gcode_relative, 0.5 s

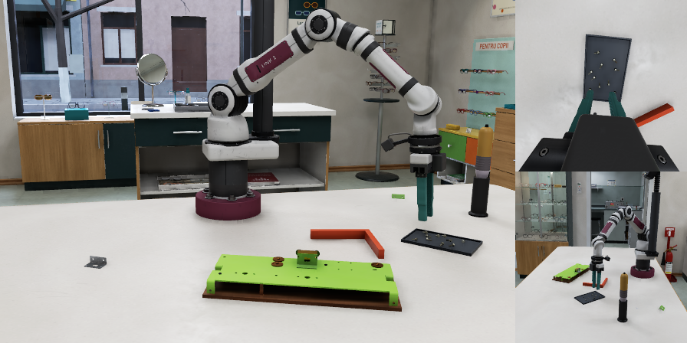R 305 388 60, 3 7 -100, 66 -75 -3, 29. Camera 1318 -231 385, -95 22 -20, 23 97 1

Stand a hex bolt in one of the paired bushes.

G91 G1 X-2.7 Y3.3 Z-12.5 A-0.5 B-1.3 C5.6 S28.8
